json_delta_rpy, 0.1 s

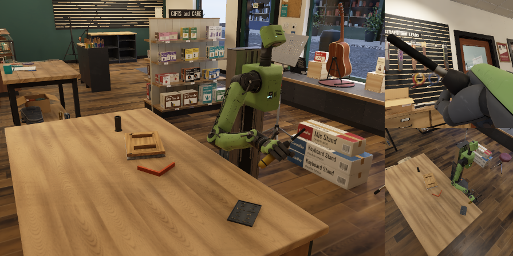R 670 -407 216, 88 18 -43, 45 -61 65, 0, tips 35 63 103, 20 37 69, 6 36 68, -9 33 62. Base. Camera 1438 -1302 750, -80 49 -34, 51 86 1

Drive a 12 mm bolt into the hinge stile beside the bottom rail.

{"arm": {"position": {"x": 5.1, "y": -2.8, "z": -2.8}, "rotation": {"roll": -2.5, "pitch": 2.3, "yaw": -1.4}}}
